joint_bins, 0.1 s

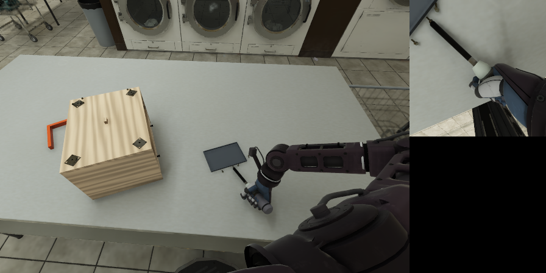R joints 13 78 -56 114 87 -54 121, 263 -237 35, -5 86 -50, -22 -50 -84, 0, tips 30 53 86, 17 30 59, 5 29 59, -8 26 55, -18 25 53. Torso joints 694. Base. Head -26 51. Camera 118 -36 649, 56 -27 -78, -44 -90 0

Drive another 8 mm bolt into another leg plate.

129 127 128 127 128 127 127 0 128 128 128 128 128 128 128 128 128 128 128 128 128 128 128 128 128 128 128 128 128
